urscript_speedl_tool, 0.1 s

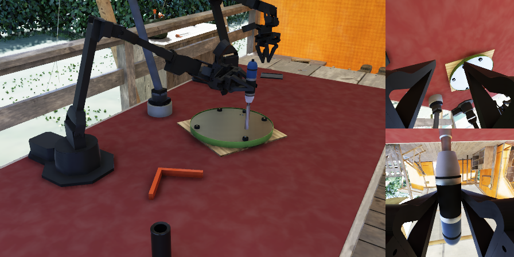R 185 371 1092, 88 15 -44, 45 -1 89, 31. L 301 399 1506, -8 94 -34, 31 -30 -90, 44. Camera 589, 0 43 90, 100 0 0

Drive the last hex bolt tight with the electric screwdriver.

speedl(in_tool([0.003, -0.001, 0.001, 0.00, 0.00, 0.00]), a=5) # right
rq_move(152) # right
speedl(in_tool([0.000, 0.000, 0.000, 0.00, 0.00, 0.00]), a=5) # left
rq_move(85) # left
